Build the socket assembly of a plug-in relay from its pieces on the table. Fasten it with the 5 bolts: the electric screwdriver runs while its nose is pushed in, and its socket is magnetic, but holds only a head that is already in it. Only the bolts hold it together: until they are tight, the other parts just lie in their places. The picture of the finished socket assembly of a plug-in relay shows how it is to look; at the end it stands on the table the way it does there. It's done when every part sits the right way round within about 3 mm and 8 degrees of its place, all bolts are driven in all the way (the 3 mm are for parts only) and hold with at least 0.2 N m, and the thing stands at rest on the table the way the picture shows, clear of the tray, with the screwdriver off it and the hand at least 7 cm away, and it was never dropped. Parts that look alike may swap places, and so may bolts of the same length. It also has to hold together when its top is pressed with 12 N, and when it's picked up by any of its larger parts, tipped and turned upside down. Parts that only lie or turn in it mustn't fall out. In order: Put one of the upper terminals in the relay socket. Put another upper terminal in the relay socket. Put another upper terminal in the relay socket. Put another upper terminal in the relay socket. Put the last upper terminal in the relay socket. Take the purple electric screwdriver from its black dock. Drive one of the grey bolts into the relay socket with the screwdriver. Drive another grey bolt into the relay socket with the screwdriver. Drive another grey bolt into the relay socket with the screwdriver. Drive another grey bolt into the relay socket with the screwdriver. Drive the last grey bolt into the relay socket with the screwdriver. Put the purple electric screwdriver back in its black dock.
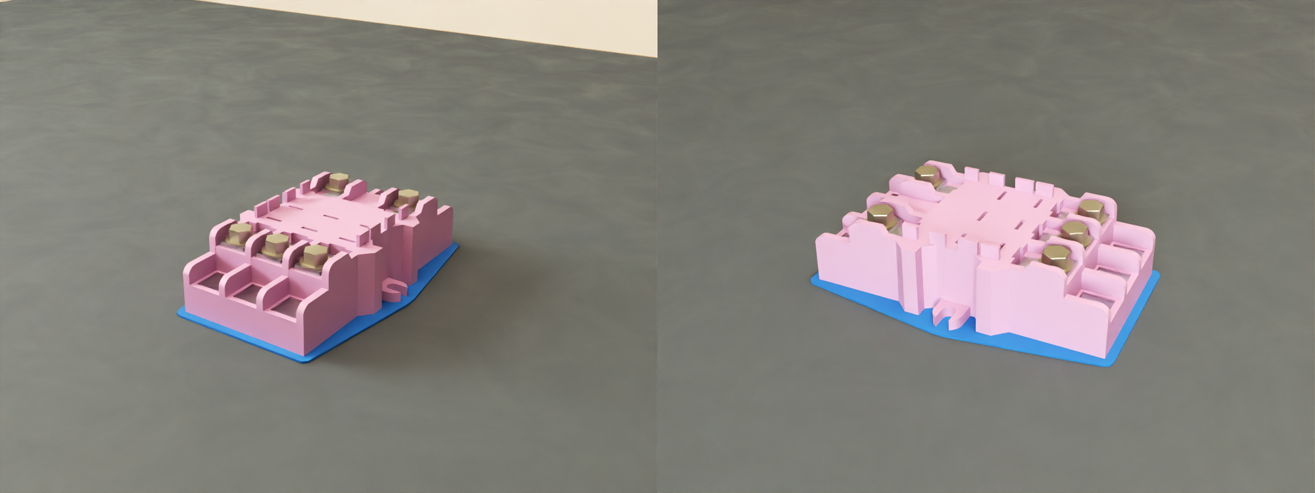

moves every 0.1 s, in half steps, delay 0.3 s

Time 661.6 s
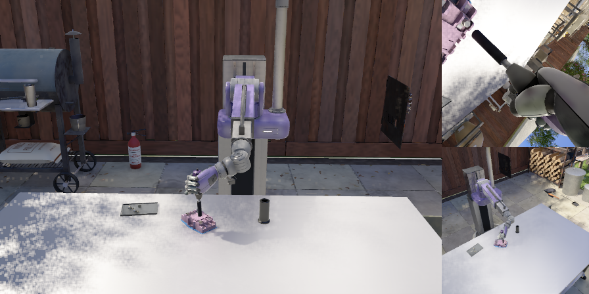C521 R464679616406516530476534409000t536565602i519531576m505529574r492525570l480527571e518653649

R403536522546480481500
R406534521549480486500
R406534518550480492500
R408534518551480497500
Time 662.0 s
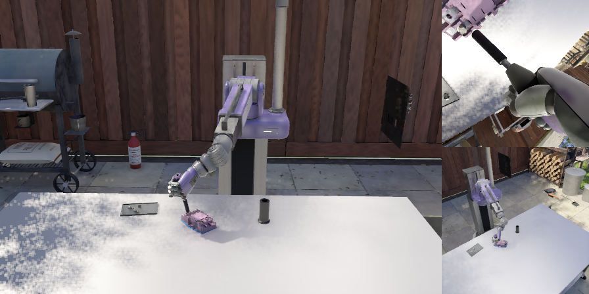C521 R446685619406523524494560420000t537565602i519531576m506529574r492525570l479527571e499649651

R406536521550480502500r499502481
R405534526550480509500
R408534522547480514500
R411536518544480517500
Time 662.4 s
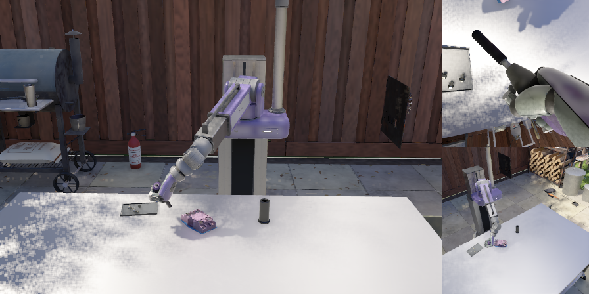C521 R427693622404520519507584446000t537565602i519531576m506529574r492525570l479527571e481652647

R427534512536484516500r500502481
R449532510525488513500
R474524506511494508500l504500480
R490516503505498503500m500499496
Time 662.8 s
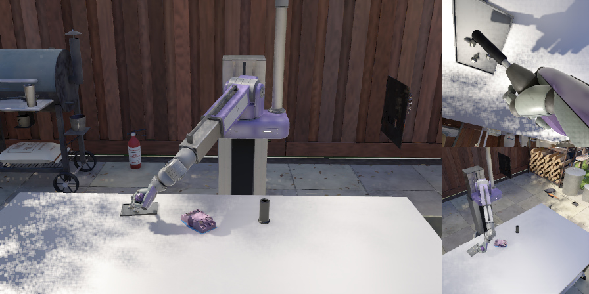C521 R408700626401507510504597478000t537565602i519531576m506529574r491525570l479527571e467662645

hold
hold
hold
Rr501502481
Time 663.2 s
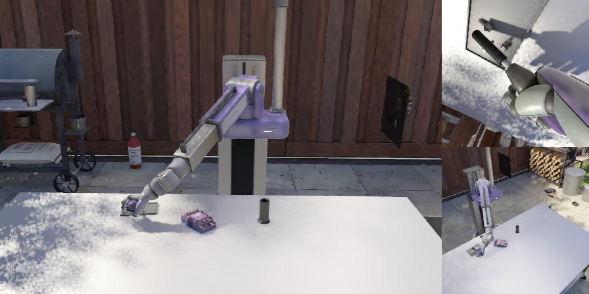C521 R400706627400499505498599489000t537565602i519531576m506529574r491525570l479527571e462671645

Rt497508495
hold
hold
hold
Rl503500481
Rm500500495l504500481
Rl503500481
Rr500502481
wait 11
Rl504501481
hold
hold
Rt498508495
hold
hold
Rm500499496r499502481
Rl503500481
hold
hold
hold
Rr500502481
hold
hold
hold
Rt497508495r501503481
hold
hold
hold
Rm501500495
hold
hold
hold
Rr500502481
Rm500500496
hold
hold
R503496500
R509496491
R513494482
R515494479
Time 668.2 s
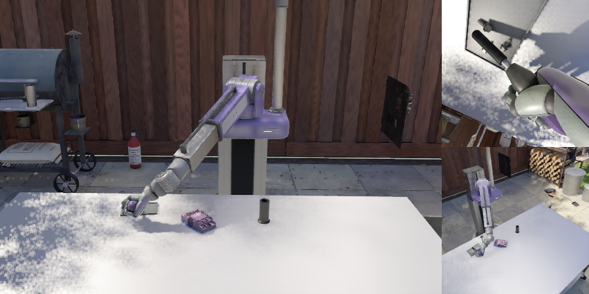C521 R401706626400499505498599490000t536565602i519531576m506529574r492525570l479527571e462671644

R514496483m499499495
R510504493
R504512498
R500514503
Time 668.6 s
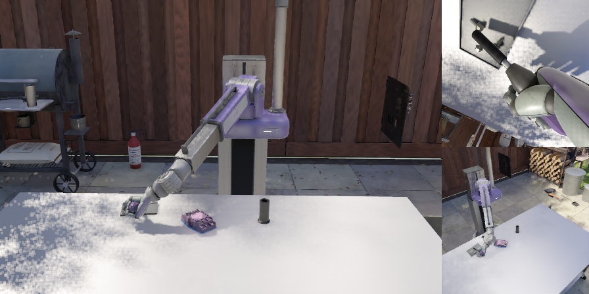C521 R403705623400499505498599490000t536565602i519531576m506529574r492525570l479527571e464670642

R500512503r499502481
R500510503
R502508501m501499496
R502504501
